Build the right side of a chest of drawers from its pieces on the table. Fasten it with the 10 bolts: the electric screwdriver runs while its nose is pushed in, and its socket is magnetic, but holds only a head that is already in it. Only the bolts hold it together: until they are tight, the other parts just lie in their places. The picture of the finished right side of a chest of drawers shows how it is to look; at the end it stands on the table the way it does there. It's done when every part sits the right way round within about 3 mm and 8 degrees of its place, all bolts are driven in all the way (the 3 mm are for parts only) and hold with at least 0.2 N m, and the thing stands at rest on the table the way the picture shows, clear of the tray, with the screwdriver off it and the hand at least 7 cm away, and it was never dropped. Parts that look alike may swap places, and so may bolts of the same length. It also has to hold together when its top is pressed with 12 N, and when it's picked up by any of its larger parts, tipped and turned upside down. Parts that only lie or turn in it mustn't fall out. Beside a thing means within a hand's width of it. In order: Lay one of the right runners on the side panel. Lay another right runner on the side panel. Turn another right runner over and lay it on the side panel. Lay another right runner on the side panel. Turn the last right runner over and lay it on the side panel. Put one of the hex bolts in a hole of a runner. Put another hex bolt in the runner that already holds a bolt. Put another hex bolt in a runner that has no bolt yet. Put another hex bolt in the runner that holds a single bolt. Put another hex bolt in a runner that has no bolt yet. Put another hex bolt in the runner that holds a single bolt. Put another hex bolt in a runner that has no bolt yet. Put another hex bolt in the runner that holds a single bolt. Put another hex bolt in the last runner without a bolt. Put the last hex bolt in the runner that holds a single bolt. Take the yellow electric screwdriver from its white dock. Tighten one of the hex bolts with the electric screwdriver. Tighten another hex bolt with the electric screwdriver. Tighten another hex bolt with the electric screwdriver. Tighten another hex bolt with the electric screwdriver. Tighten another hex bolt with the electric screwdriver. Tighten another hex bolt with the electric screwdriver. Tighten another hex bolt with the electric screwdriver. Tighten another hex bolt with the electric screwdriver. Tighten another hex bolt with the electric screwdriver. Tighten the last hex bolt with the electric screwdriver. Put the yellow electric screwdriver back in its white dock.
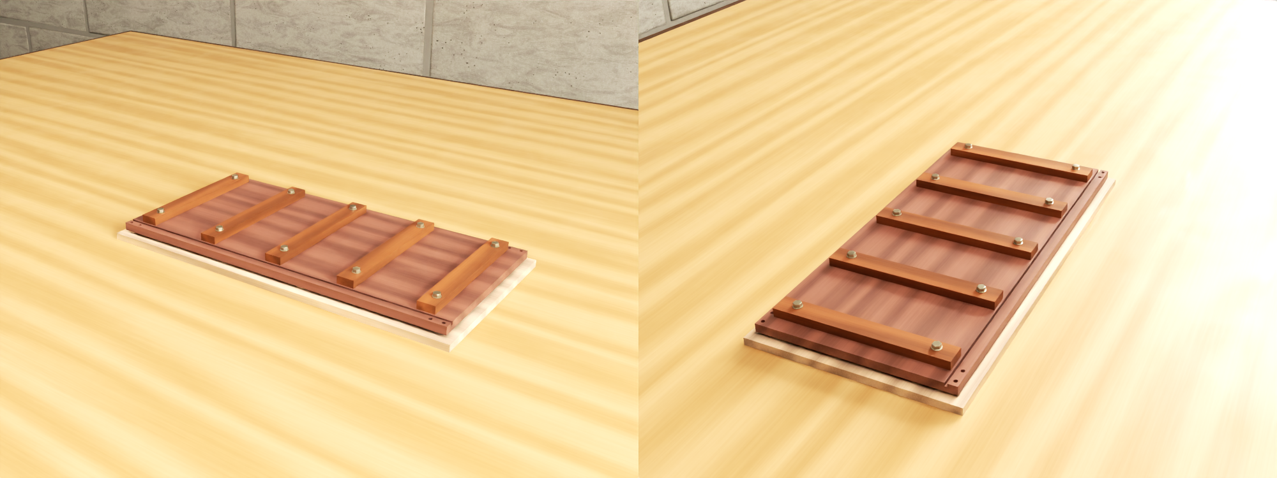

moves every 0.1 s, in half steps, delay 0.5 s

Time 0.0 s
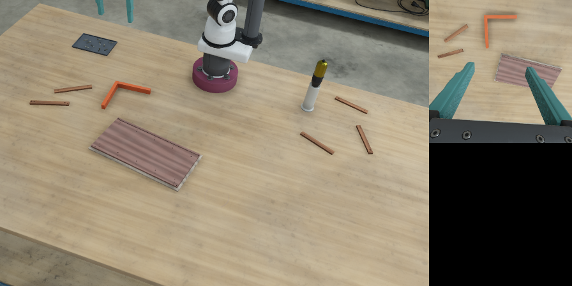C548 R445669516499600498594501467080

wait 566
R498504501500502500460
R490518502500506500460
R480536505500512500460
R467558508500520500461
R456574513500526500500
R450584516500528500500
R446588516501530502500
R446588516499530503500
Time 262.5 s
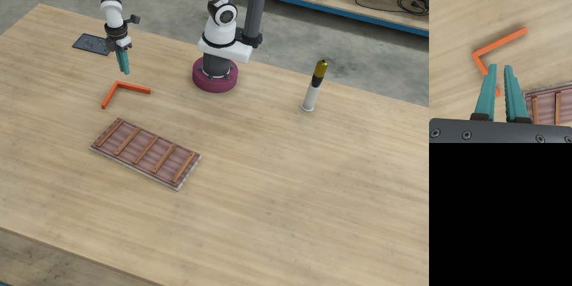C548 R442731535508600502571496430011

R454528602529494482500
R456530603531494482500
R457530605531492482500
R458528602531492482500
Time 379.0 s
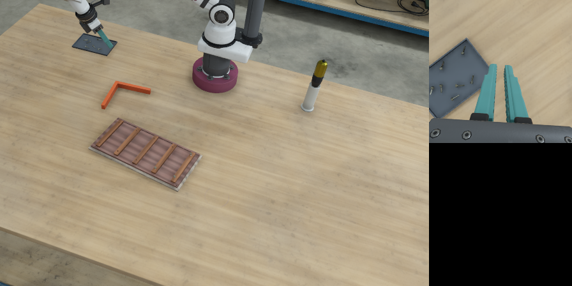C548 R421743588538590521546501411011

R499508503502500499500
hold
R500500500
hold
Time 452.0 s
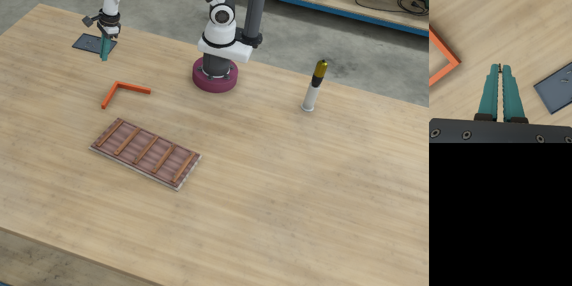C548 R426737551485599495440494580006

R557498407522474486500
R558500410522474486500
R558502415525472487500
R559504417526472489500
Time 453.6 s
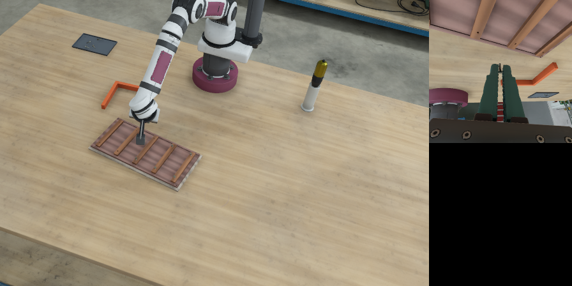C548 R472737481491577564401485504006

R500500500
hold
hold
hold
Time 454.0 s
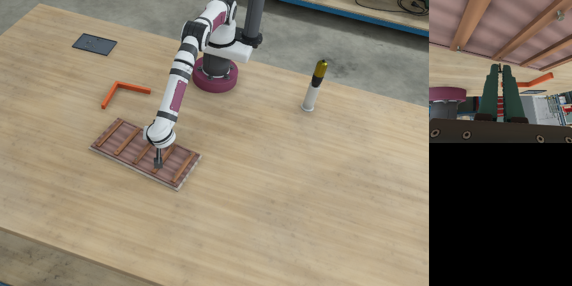C548 R477743475486572568401485496006

hold
hold
hold
hold
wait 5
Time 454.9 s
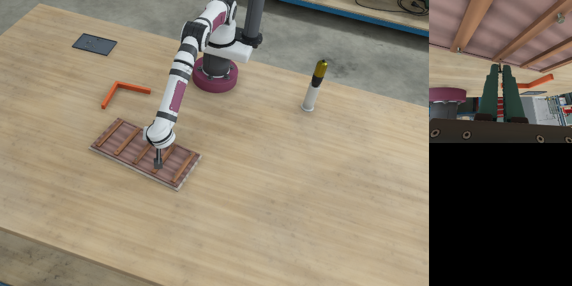C548 R477743475487573568401486496006

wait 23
R500504500
R498508501
R498508501
R498506501
R498506501
hold
R499502498
R501502497
hold
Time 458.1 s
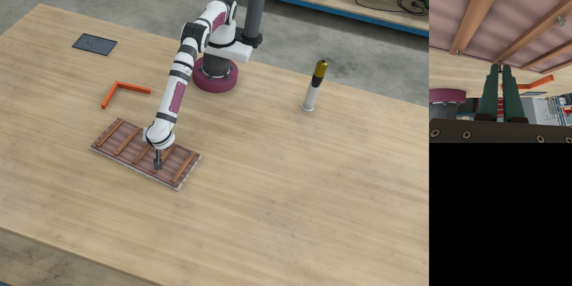C548 R477744475487572568401486496006

R503500501
R501500502
R498500501
hold
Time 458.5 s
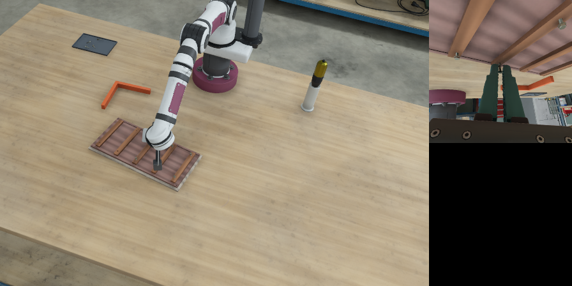C548 R476745475487573568401486496006

hold
R500502500
hold
R500500500
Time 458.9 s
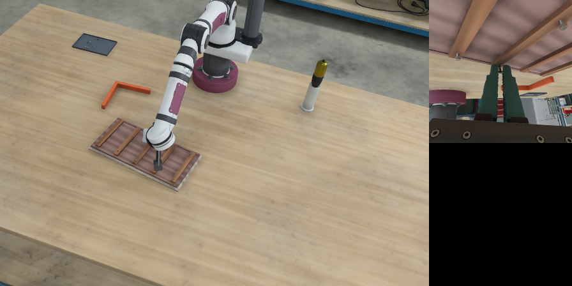C548 R477745475486573567401486496006

hold
hold
hold
hold
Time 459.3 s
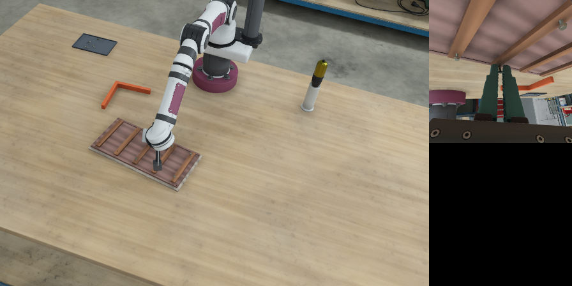C548 R476745475487572568401486496006

hold
hold
hold
hold
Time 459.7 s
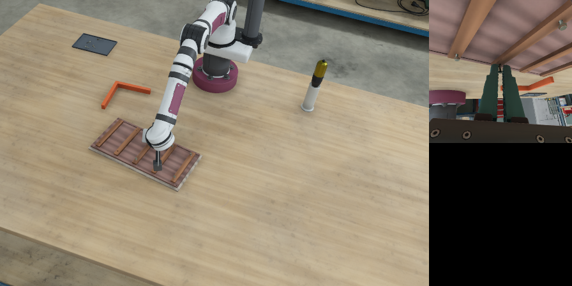C548 R476745475487573568401486496006

hold
hold
hold
hold
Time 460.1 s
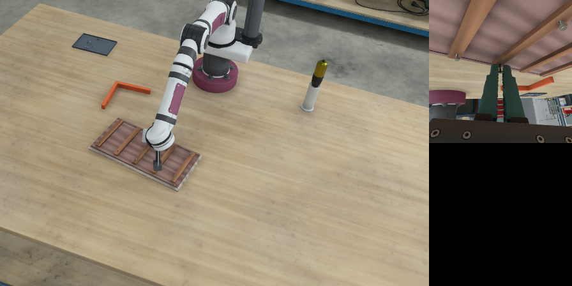C548 R476745475487573568401486496006

hold
hold
hold
hold
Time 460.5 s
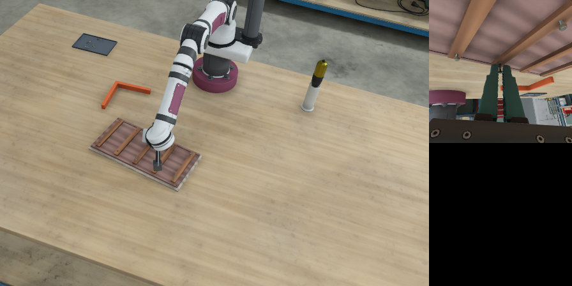C548 R476745475487573568401486496006

hold
hold
hold
hold
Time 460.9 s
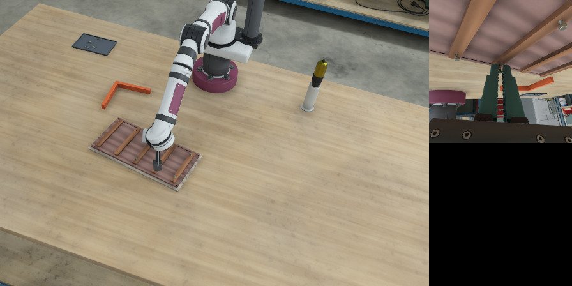C548 R476745475487573568401486496006

hold
hold
hold
hold
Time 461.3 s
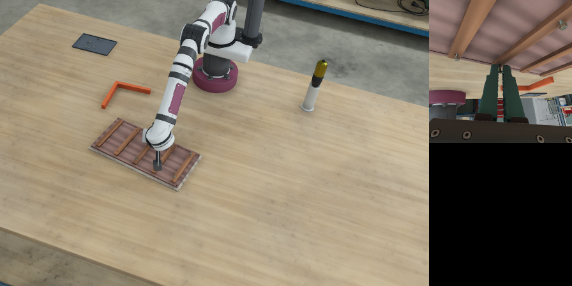C548 R476745475487573568401486496006

hold
hold
hold
hold
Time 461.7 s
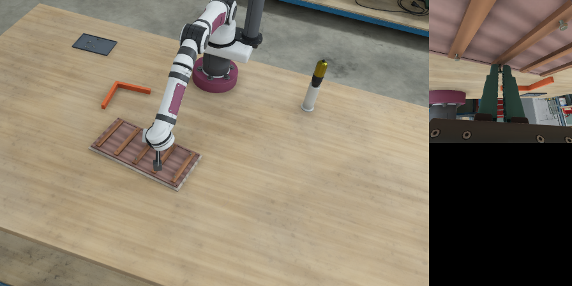C548 R476745475487573568401486496006

hold
hold
hold
hold
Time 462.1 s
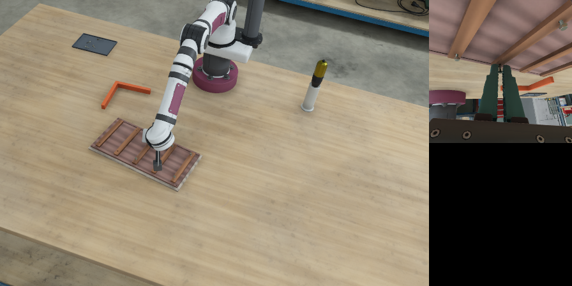C548 R476745475487573568401486496006

hold
hold
hold
hold
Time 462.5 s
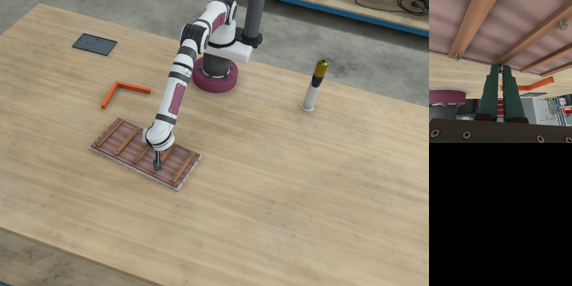C548 R476745475487573568401486496006

hold
hold
hold
hold
hold
hold
hold
R501502497
R500504496
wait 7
